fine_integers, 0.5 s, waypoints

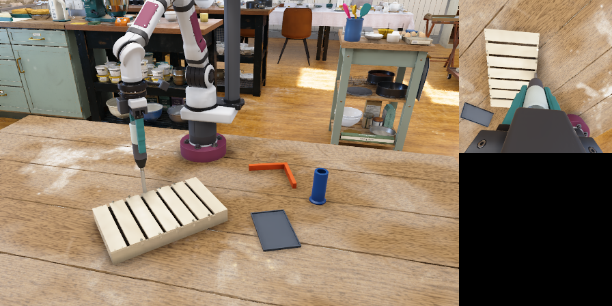R 353 -64 954, 1 -2 -100, -73 -69 1, 35. Camera 1113 360 1376, -86 -20 -47, -23 97 0
35338,-6414,95426,28721,-12384,295,3492

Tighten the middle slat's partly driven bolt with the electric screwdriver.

35293,-6217,95026,28827,-12421,201,105
